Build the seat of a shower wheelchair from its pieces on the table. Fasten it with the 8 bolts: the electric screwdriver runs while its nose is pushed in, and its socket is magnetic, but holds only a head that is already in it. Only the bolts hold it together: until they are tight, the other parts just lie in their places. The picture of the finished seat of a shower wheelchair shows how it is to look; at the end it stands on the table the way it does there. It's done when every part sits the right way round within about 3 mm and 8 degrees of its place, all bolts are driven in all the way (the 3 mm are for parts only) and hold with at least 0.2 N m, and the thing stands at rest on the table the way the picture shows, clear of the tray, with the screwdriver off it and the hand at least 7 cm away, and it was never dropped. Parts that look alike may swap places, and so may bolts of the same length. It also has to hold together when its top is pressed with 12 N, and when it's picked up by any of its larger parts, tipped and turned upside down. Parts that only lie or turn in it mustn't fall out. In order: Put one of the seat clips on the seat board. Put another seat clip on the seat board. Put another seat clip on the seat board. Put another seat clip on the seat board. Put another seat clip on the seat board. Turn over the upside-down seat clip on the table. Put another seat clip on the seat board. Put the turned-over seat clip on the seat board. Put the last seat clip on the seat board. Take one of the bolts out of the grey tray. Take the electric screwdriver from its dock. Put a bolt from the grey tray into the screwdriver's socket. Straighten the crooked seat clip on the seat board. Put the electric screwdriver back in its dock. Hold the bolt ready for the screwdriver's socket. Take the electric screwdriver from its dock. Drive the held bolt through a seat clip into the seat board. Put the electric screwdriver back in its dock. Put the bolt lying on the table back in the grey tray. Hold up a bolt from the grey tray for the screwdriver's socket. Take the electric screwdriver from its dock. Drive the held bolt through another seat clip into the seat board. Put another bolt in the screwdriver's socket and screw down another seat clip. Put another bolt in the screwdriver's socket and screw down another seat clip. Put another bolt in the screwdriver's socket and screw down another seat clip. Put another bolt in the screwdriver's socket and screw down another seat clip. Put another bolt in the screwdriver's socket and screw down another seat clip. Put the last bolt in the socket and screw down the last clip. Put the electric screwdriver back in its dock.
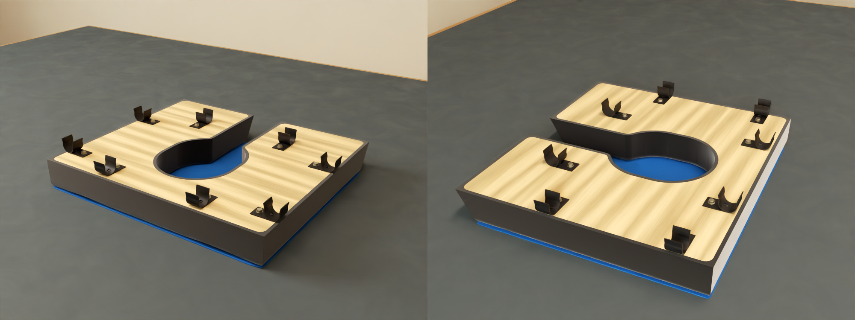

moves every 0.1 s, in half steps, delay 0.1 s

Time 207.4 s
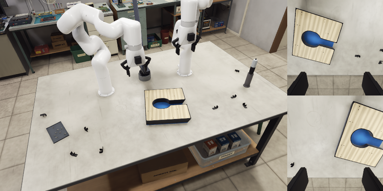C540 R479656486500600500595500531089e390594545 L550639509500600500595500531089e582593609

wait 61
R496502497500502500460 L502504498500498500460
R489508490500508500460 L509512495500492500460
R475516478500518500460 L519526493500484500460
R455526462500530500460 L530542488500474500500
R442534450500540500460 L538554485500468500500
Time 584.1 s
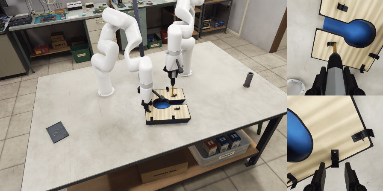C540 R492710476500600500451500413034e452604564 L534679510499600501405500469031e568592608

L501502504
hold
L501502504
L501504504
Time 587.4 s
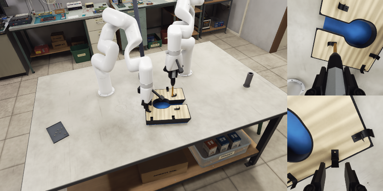C540 R492710476500600500451500413034e452604564 L534679510500600501405500469031e568592608

L502502502
hold
hold
L502508502
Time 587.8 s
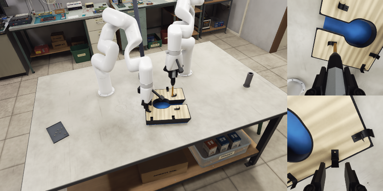C540 R492710476500600500451500413034e452604564 L534679510500600501405500469031e568592608

L502510500
L502510500
L500510500
hold
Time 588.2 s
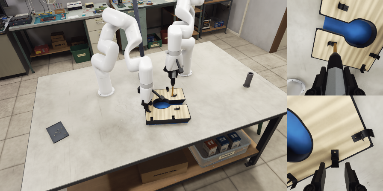C540 R492710476500600500451500413034e452604564 L534679510500600501405500469031e568591607

hold
hold
hold
hold
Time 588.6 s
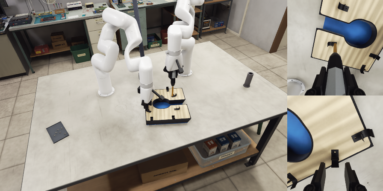C540 R492710476500600500451500413034e452604564 L534679510500600501405500469031e568591607

hold
hold
hold
hold
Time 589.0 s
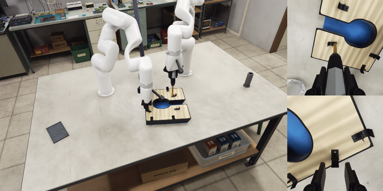C540 R492710476500600500451500413034e452604564 L534679510500600502405500469031e568591607

hold
hold
hold
hold
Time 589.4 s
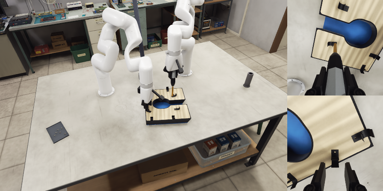C540 R492710476500600500451500413034e452604564 L534679510500600502405500469031e568591607

hold
hold
hold
hold
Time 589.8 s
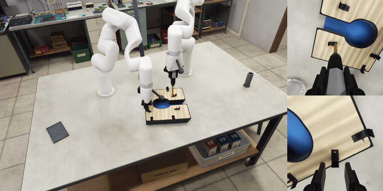C540 R492710476500600500451500413034e452604564 L534680510500600502405501468031e568591607

hold
hold
hold
hold
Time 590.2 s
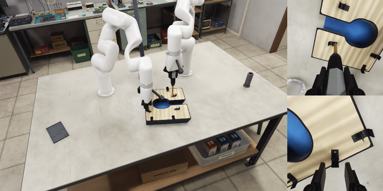C540 R492710476500600500451500413034e452604564 L534680510501600502405501469031e568591607

hold
hold
hold
hold
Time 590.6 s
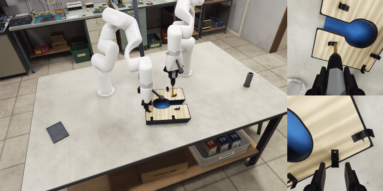C540 R492710476500600500451500413034e452604564 L534680510501600502405501469031e568591607

hold
hold
hold
hold
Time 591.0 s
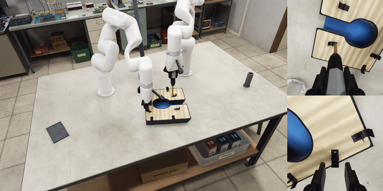C540 R492710476500600500451500413034e452604564 L534680510500600502405501469031e568591607

hold
hold
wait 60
L500502502
L500498502
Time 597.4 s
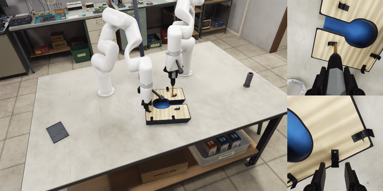C540 R492710476500600500451500413034e452604564 L534680510500600502405501469031e568591607

L500494502
L500490500
L498486498
L499482496
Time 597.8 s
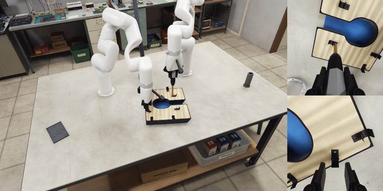C540 R492710476500600500451500413034e452604564 L534679511500600502405501469031e568591607

L500484498
L500484500
L500486500
L500486500
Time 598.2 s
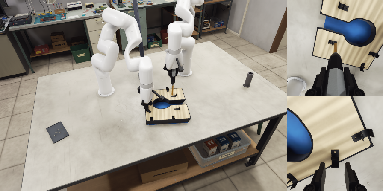C540 R492710476500600500451500413034e452604564 L534676511500600502405501469031e568592608

L500486500
L502484500
L502486500
L500486498
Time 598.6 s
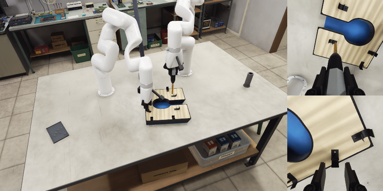C540 R492710476500600500451500413034e452604564 L534674511500600502405501469031e568592609

L500488498
L500488500
hold
hold
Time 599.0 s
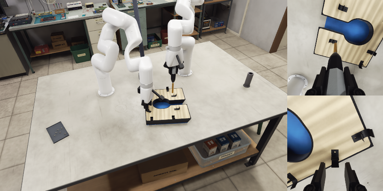C540 R492710476500600500451500413034e452604564 L534671510500600502405501469031e568592609

hold
hold
hold
L500498500
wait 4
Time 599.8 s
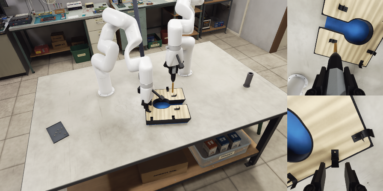C540 R492710476500600500451500413034e452604564 L534671510500600502405501469031e568592609

hold
hold
hold
hold
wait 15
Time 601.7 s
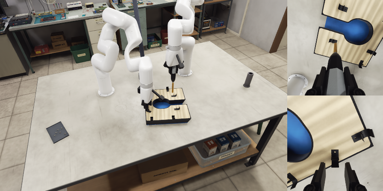C540 R492710476500600500451500413034e452604564 L534671510500600502405501469031e568592609

hold
hold
hold
hold
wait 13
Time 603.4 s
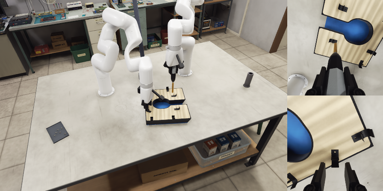C540 R492710476500600500451500413034e452604564 L534671510500600502405501469031e568592609

hold
hold
hold
hold
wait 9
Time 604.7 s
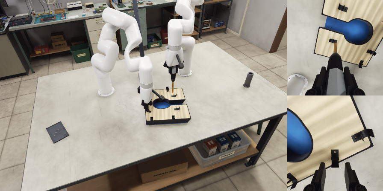C540 R492710476500600500451500413034e452604564 L534671510500600502405501469031e568592609

hold
hold
hold
hold
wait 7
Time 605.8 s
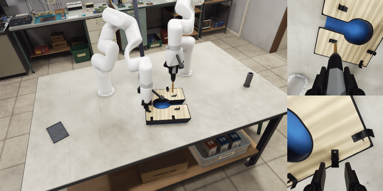C540 R492710476500600500451500413034e452604564 L534671510500600502405501469031e568592609

hold
hold
hold
hold
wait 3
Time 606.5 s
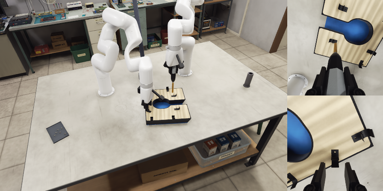C540 R492710476500600500451500413034e452604564 L534671510500600502405501469031e568592609

hold
hold
hold
hold
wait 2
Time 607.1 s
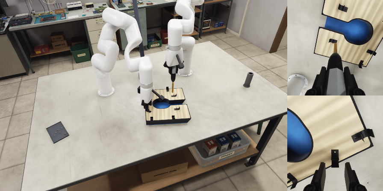C540 R492710476500600500451500413034e452604564 L534671510500600502405501469031e568592609

hold
hold
hold
hold
hold
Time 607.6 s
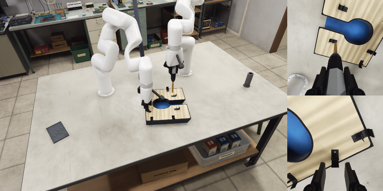C540 R492710476500600500451500413034e452604564 L534671510500600502405501469031e568592609

hold
hold
hold
hold
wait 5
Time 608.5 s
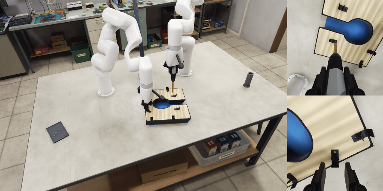C540 R492710476500600500451500413034e452604564 L534671510500600502405501469031e568592609

hold
hold
hold
hold
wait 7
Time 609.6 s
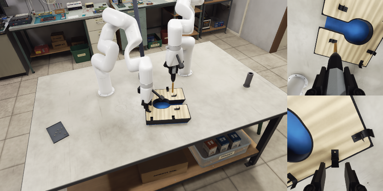C540 R492710476500600500451500413034e452604564 L534671510500600502405501469031e568592609

hold
hold
hold
hold
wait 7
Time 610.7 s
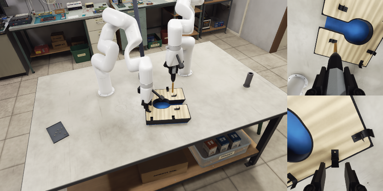C540 R492710476500600500451500413034e452604564 L534671510500600502405501469031e568592609

hold
hold
R500508500
R498522500500498500500
R496532501
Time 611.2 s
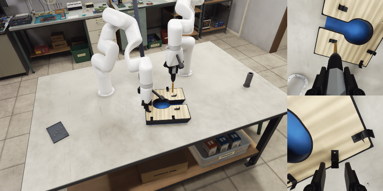C540 R492712476499600500452500412034e452604563 L534671510500600502405501469031e568592609

R498530502500498500500
R500526502
R498522502
R498516502
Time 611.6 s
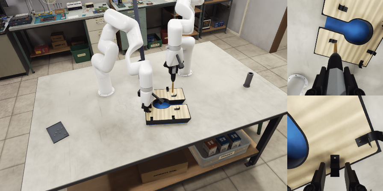C540 R491717477499600500453500412034e454605561 L534671510500600502405501469031e568592609

hold
hold
R500500500500500500475
hold
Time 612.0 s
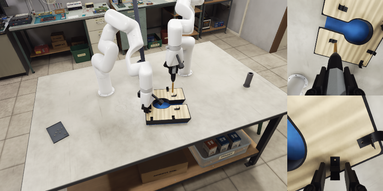C540 R491718477499600500452500412034e455605561 L534671510500600502405501469031e568592609

hold
hold
hold
hold
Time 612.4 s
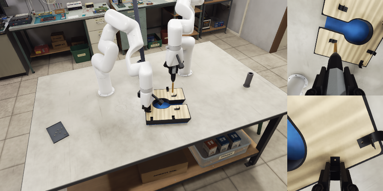C540 R491718477499600500452500412016e455605561 L534671510500600502405501469031e568592609

hold
hold
hold
hold
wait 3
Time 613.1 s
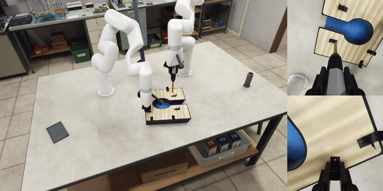C540 R491718477499600500452500412016e455605561 L534671510500600502405501469031e568592609

hold
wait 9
R500498500500498500500
R502492500500494500500
R502492500500488500500
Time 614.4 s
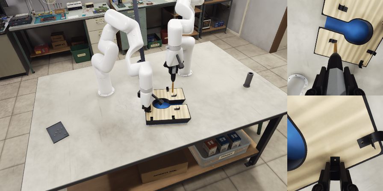C540 R491718477499600500454500411016e454605561 L534671510500600502405501469031e568592609

R502494500500480500500
R498498500500472500500
R498500498500466500500
R498500500500464500500
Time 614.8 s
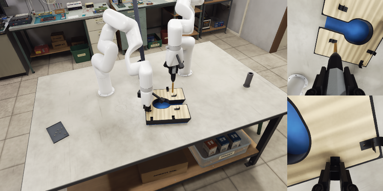C540 R491717476500600500471500404016e452603559 L534671510500600502405501469031e568592609

R498500500500464500500
R500498502500466500500e491494493
R500500500500468500500
R502500500500476500500
